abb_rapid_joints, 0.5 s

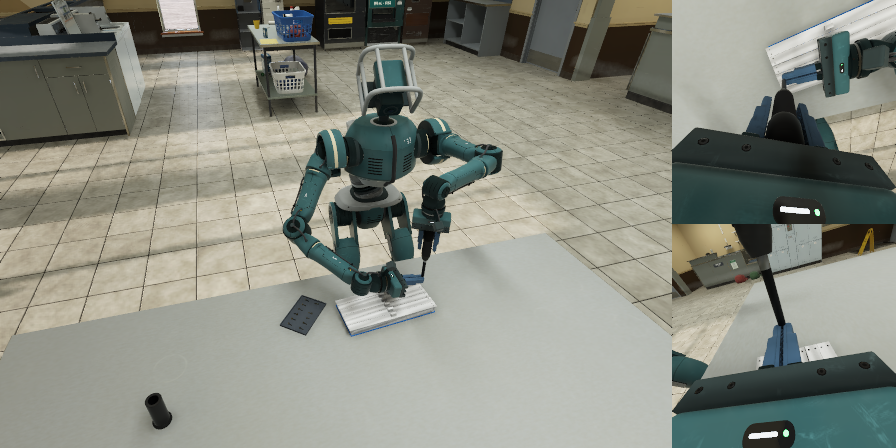R joints 46 34 -63 74 -37 55 -96, 498 -32 95, 0 99 -16, 100 0 0, 2. L joints 100 6 -92 72 -80 92 36, 497 -22 231, 1 0 -100, -50 -87 -1, 35. Torso joints 356. Base. Camera 1366 -572 999, -79 23 -57, 28 96 0
T_ROB_R: MoveAbsJ [46.1,34.3,-63.2,74.2,-37.3,54.7,-96.4], vmax, fine, tool0;
T_ROB_R: g_MoveTo 1.8;
T_ROB_L: MoveAbsJ [100.4,6.2,-92.5,72.2,-80.1,91.9,35.8], vmax, fine, tool0;
T_ROB_L: g_MoveTo 34.6;
Set_torso [355.6];
Set_base [0.0,0.0,0.0];

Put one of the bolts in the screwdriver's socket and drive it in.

T_ROB_R: MoveAbsJ [45.9,34.3,-62.8,74.3,-36.8,54.9,-96.6], vmax, fine, tool0;
T_ROB_R: g_MoveTo 0.2;
T_ROB_L: MoveAbsJ [100.8,6.2,-92.1,71.6,-79.5,92.6,35.3], vmax, fine, tool0;
T_ROB_L: g_MoveTo 0.0;
Set_base [-0.1,-0.2,0.0];
